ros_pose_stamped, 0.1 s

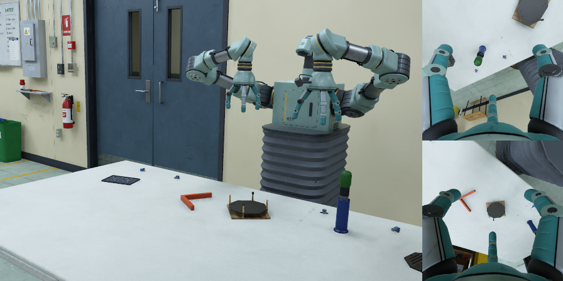R 360 -141 371, -1 0 -100, -4 100 0, 121, tips 0 -69 147, 60 34 147, -60 34 147. L 522 243 378, 0 0 -100, 0 -100 0, 142, tips 0 82 147, 71 -41 147, -71 -41 147. Base. Camera 1809 721 538, -80 -57 -18, -58 81 3
right_pose: {position: {x: 0.3599, y: -0.1415, z: 0.3707}, orientation: {x: 0.019, y: -1.000, z: 0.001, w: 0.005}}
right_gripper: {position: 0.1214}
right_thumb: {thumb_x: 0.0000, thumb_y: -0.0687, thumb_z: 0.1470}
right_index: {index_x: 0.0595, index_y: 0.0343, index_z: 0.1471}
right_middle: {middle_x: -0.0595, middle_y: 0.0343, middle_z: 0.1471}
left_pose: {position: {x: 0.5217, y: 0.2435, z: 0.3782}, orientation: {x: 1.000, y: -0.001, z: -0.001, w: 0.001}}
left_gripper: {position: 0.1421}
left_thumb: {thumb_x: 0.0000, thumb_y: 0.0820, thumb_z: 0.1466}
left_index: {index_x: 0.0711, index_y: -0.0410, index_z: 0.1465}
left_middle: {middle_x: -0.0711, middle_y: -0.0410, middle_z: 0.1465}
base: {forward: 0.0000, left: 0.0000, turn_left: 0.000}

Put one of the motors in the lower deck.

right_pose: {position: {x: 0.3601, y: -0.1797, z: 0.3369}, orientation: {x: 0.083, y: -0.997, z: 0.001, w: 0.005}}
right_gripper: {position: 0.1053}
right_thumb: {thumb_x: 0.0000, thumb_y: -0.0632, thumb_z: 0.1469}
right_index: {index_x: 0.0503, index_y: 0.0291, index_z: 0.1470}
right_middle: {middle_x: -0.0503, middle_y: 0.0291, middle_z: 0.1470}
left_pose: {position: {x: 0.5217, y: 0.2432, z: 0.3782}, orientation: {x: 1.000, y: -0.001, z: -0.001, w: 0.000}}
